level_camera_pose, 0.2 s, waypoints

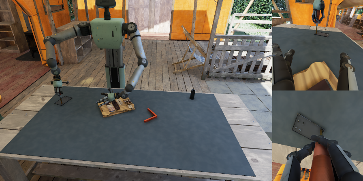R -721 860 1385, -11 99 4, 21 6 -98, 24, tips 0 -13 142, 23 -9 143, 0 29 147, -23 -2 145. L -336 895 1351, -97 21 9, 10 0 100, 126, tips 0 76 145, 23 -102 130, 0 -74 147, -23 -102 129. Base. Camera 987, 0 52 86, 100 0 0
R320715596489599504521506402024t500500500i500500500m500500500r500500500 L416724588403521509510500600126t500500500i500500500m500500500r500500500 B500500500

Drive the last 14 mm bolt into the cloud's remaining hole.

R320715596489599504523506403009t500523488m500468487r500496498 Li500499498
